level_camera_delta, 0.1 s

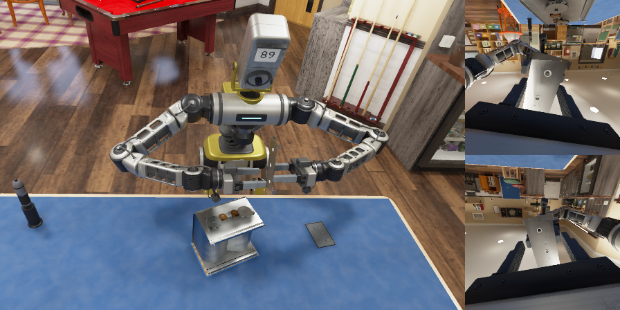R 157 684 731, 99 0 15, -14 26 95, 73. L 203 669 740, -99 2 -16, 15 -23 -96, 60. Base. Camera 1759, 7 63 77, 99 -11 0

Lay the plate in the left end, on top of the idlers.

R500500500500500500500 L493495501497501502490 B500500500
